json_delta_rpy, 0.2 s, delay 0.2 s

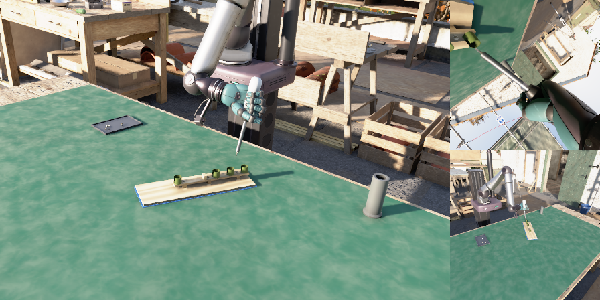R 426 370 204, 51 85 9, -81 51 -28, 0, tips 35 65 101, 20 38 68, 6 37 68, -9 32 63, -22 31 61. Base. Camera 1290 919 604, -71 -54 -44, -62 78 5

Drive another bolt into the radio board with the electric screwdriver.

{"arm": {"position": {"x": 9.9, "y": 3.5, "z": -11.4}, "rotation": {"roll": 0.4, "pitch": 3.4, "yaw": -1.8}}}
